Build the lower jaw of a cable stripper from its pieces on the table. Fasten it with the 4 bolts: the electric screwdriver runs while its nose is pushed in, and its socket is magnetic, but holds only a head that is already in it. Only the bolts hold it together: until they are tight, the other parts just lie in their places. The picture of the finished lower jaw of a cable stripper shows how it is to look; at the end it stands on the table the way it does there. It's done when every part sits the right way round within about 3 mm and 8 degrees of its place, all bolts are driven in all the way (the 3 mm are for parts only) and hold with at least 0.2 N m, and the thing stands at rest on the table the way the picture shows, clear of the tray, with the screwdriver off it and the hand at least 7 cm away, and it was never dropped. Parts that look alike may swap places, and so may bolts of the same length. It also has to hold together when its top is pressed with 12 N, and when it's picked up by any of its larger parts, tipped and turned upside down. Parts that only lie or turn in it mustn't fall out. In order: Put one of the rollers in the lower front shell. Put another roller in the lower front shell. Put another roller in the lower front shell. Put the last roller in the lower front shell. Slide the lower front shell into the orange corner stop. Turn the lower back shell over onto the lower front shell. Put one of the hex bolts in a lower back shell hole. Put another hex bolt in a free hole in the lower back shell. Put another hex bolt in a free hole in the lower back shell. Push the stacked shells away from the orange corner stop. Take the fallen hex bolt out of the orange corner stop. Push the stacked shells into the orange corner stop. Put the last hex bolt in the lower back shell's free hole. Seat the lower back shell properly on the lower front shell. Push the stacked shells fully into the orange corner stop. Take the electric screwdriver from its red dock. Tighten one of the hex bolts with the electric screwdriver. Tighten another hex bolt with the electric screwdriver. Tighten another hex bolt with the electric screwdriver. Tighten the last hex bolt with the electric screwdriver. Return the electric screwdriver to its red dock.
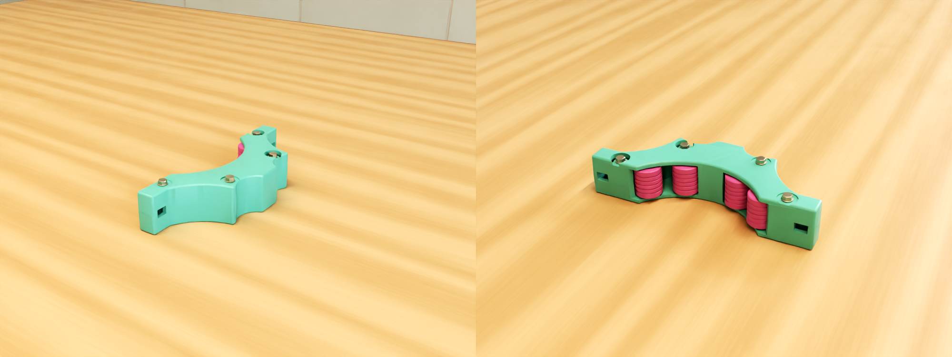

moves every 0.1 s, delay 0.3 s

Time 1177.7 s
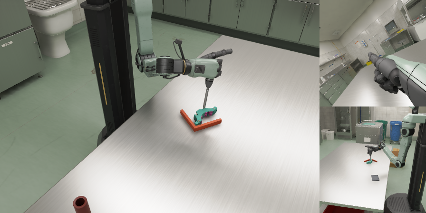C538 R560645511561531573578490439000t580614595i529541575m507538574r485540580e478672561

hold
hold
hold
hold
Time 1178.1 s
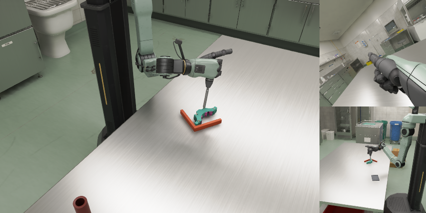C538 R560645511561531573578490439000t580614595i529541575m507538574r485540580e478672561

hold
hold
hold
hold
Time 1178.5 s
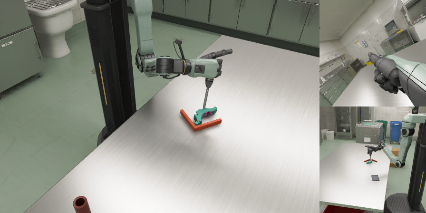C538 R560645511561531573578490439000t580614595i529541575m507538574r485540580e478672561

hold
hold
hold
hold
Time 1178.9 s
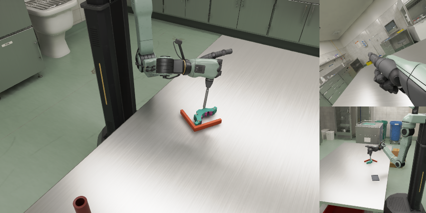C538 R560645511561531573578490439000t580614595i529541575m507538574r485540580e478672561

hold
hold
hold
hold
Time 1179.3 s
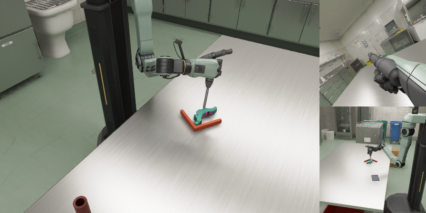C538 R560645511561531573578490439000t580614595i529541575m507538574r485540580e478672561

hold
hold
hold
hold
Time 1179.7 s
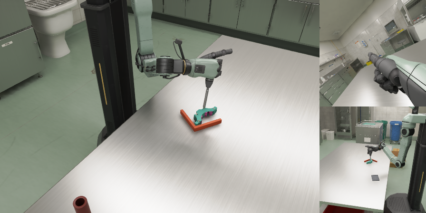C538 R560645511561531573578490439000t580614595i529541575m507538574r485540580e478672561

hold
hold
hold
hold
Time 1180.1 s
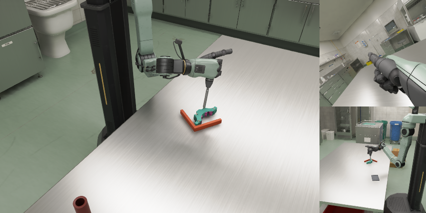C538 R560645511561531573578490439000t580614595i529541575m507538574r485540580e478672561

hold
hold
hold
hold
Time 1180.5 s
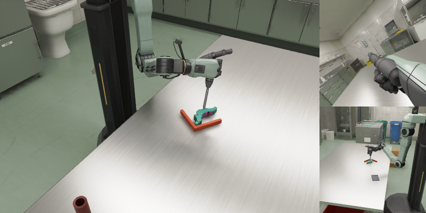C538 R560645511561531573578490439000t580614595i529541575m507538574r485540580e478672561

hold
hold
hold
hold
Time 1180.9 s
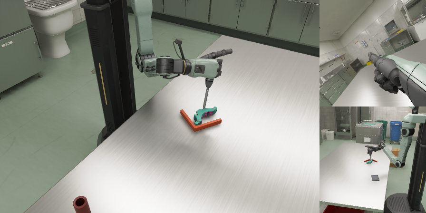C538 R560645511561531573578490439000t580614595i529541575m507538574r485540580e478672561

hold
hold
hold
hold
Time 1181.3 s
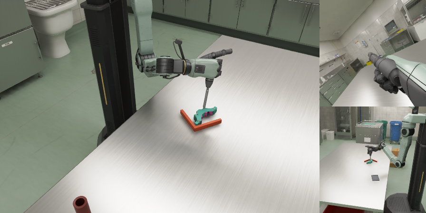C538 R560645511561531573578490439000t580614595i529541575m507538574r485540580e478672561

hold
hold
hold
hold
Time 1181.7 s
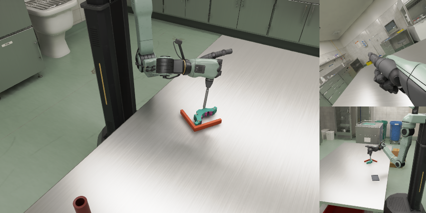C538 R560645511561531573578490439000t580614595i529541575m507538574r485540580e478672561

hold
R498499496500499500500
R496497492503499499500
R495495488505500498500
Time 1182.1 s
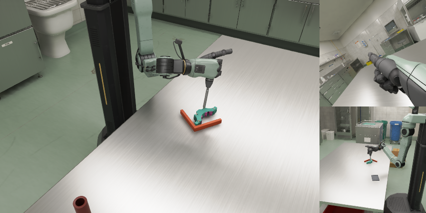C538 R560645511561531573578490439000t580614595i529541575m507538574r485540580e478672561

R494494486506500497500
R493494485507500496500
R493494484507500496500
R493494484508500497500
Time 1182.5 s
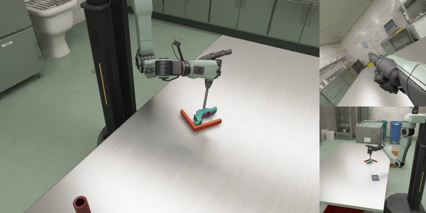C538 R559643507562523575578492438000t580614595i529541575m507538574r485540580e478672558

R493495484508499496500
R494496485507499496500
R495497486506500497500
R496500490504500498500
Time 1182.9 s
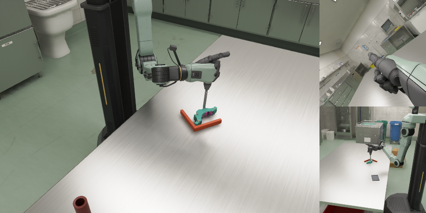C538 R556639501563508577578496437000t580614595i529541575m507538574r485540580e478671554

R498503495
R500505499
R500505499
R500505499
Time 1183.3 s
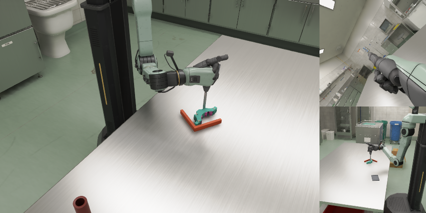C538 R554638497563500578578498437000t580614595i529541575m507538574r485540580e478671552

R500505499
R500505499
R500506499
hold
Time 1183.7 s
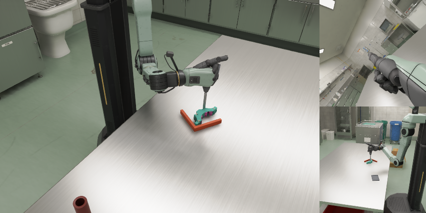C538 R554639497563501578578498437000t580614595i529541575m507538574r485540580e478671552

R500506498
R500506498
R500507499
hold
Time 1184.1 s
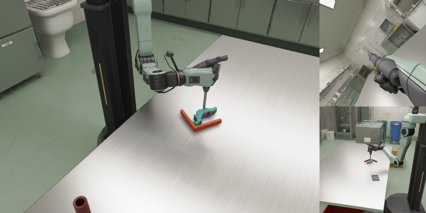C538 R554639497563502578578498437000t580614595i529541575m507538574r485540580e478671552

R500507498
hold
R500508498
hold
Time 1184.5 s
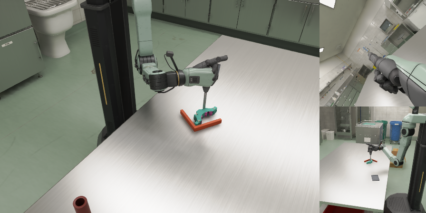C538 R554639498563503578578497437000t580614595i529541575m507538574r485540581e478671552

R501508498
R501508498
R501509498
hold
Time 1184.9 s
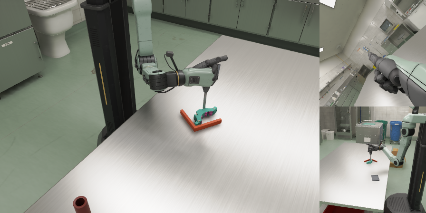C538 R554640498563503578578497437000t580614595i530541575m507538574r486540581e478671552

R500509497
R500510497
hold
Rr499502494
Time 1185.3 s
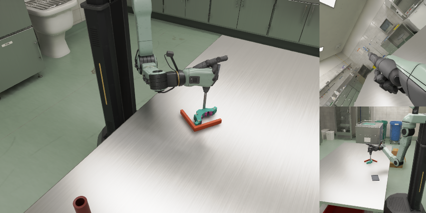C538 R554640498563504578578497437000t580614595i530541575m507538574r486540581e478671552

R501510497
hold
R500510497
hold
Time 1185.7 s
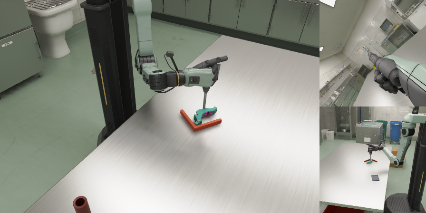C538 R554640498563504578578497437000t580614595i530541575m507538574r485540581e478671552

hold
hold
hold
hold
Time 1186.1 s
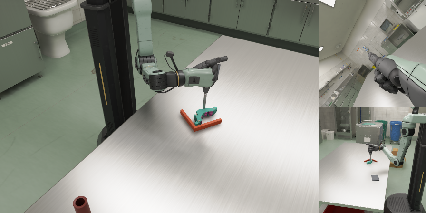C538 R554640498563504577578497437000t580614595i530541575m507538574r485540581e478671552

hold
hold
hold
hold
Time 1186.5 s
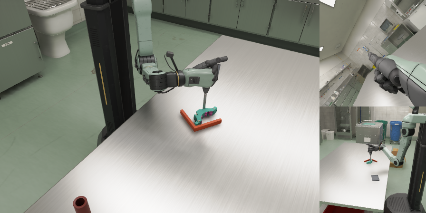C538 R554641498563504578578497437000t580614595i530541575m507538574r485540581e478671552

hold
hold
hold
hold
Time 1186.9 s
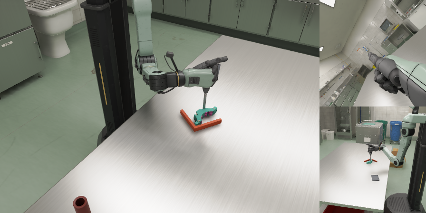C538 R554641498563504578578497437000t580614595i530541575m507538574r485540581e478671552

Rm499503495
hold
hold
hold
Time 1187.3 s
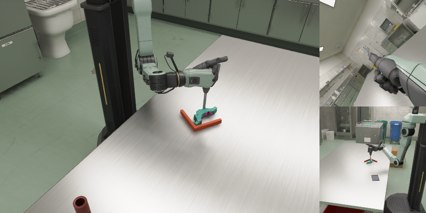C538 R554641498563504578578497437000t580614595i530541575m507538574r485540581e478671552

hold
hold
hold
hold
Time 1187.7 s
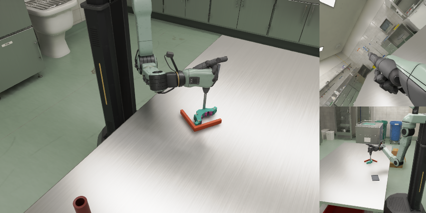C538 R554641498563504578578497437000t580614595i530541575m507538574r485540581e478671552

hold
hold
R500506497
R500504496
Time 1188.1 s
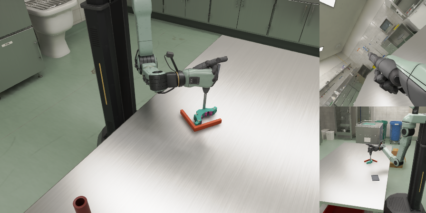C538 R554641498563504578578497437000t580614595i530541575m507538574r485540581e478671552

R500500495m500503495
R500498494502501499500
R501498494501503499500
R504499495499504499500
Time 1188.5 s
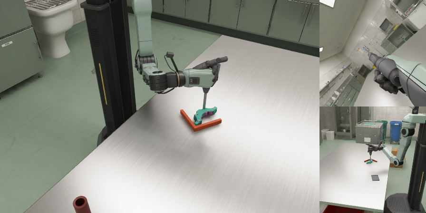C538 R554640497563502578578498437000t580614595i530541575m507538574r485540580e478671552

R506500494498505499500
R507501493498506499500
R507501493498506499500
R507501493497506500500
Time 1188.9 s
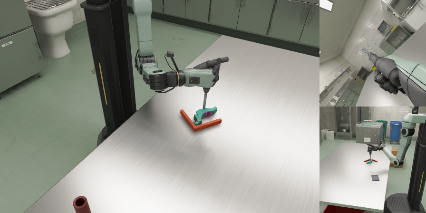C538 R556639495568500574574499432000t580614595i530541575m507538574r485539580e478671553

R507501493497506499500
R507501493497506499500
R506501493497506500500r500502494
R506501493497506500500
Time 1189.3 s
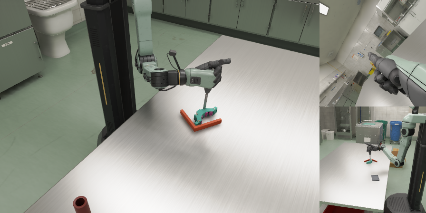C538 R559639492575500566566500425000t580614595i529541575m507538574r485539580e478672556

R506501493497506499500
R506501492497506499500
R506501491496505500500
R506501492496505500500m499504495r499503494
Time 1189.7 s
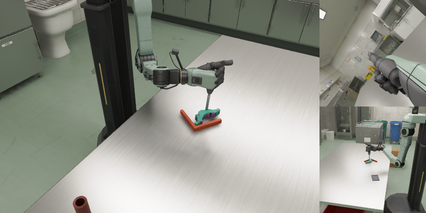C538 R562639490581499559559501419000t580614595i530541575m507537573r486538579e477672559

R505501493496506499500
R504501493497507500500
R505501493497507500500
R504501494497506500500
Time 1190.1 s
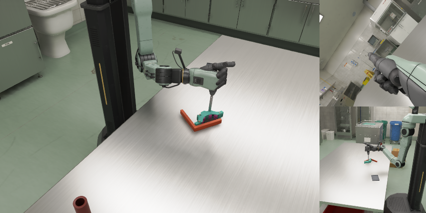C538 R565639486586499551551500414000t580614595i530541575m507537573r485538579e477673562

R502501495497504500500
R501501497
R501501498496500500500
hold
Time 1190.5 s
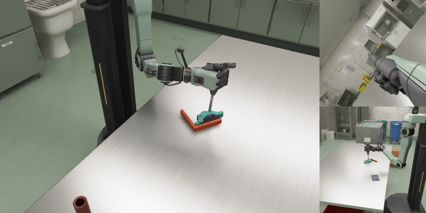C538 R567639484591499542542501409000t580614595i530541575m507537573r485538579e477673564

hold
hold
hold
R498501497497499499500
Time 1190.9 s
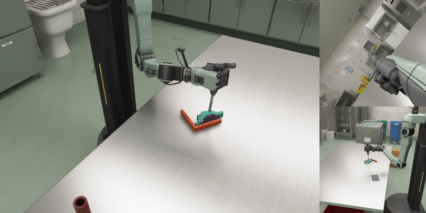C538 R567639484591500542542501409000t580614595i530541575m507537573r485538579e476673565

R496500494499499498500
R493500490501499496500
R488499485503499493500
R485498482505499491500
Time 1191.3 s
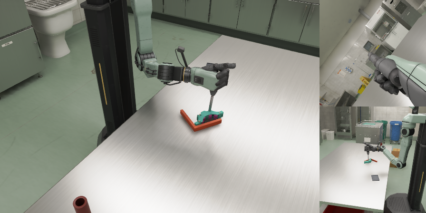C538 R566639483591498541541502409000t580614595i530541575m507537573r485538579e476673565

R484499481505499491500
R484500481505499491500
R484501481505499490500
R484502482505499491500
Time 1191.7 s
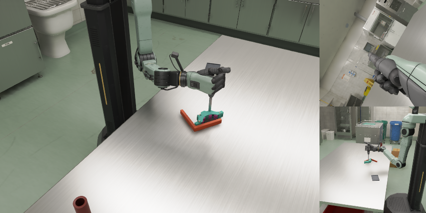C538 R561637477590483540542508409000t580614595i530541575m507537573r485538579e476673563

R484502483504499492500
R487500486502499493500
R492497491499500496500
R496495495498500499500
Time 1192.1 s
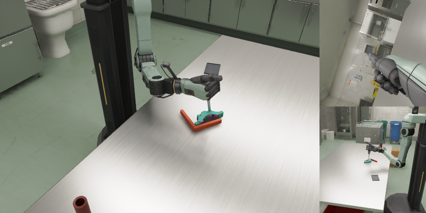C538 R554636470586466537543514411000t580614595i530541575m507537573r485538579e476672560

R498496499
R499496500
hold
R500499500499500500500
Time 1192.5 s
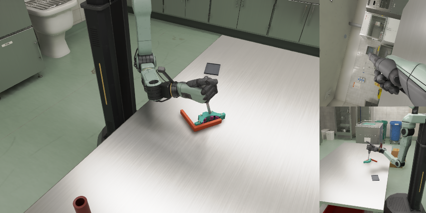C538 R551635467585462536544514411000t580614595i529541575m506538573r485539578e476672558

hold
R501499501
hold
hold
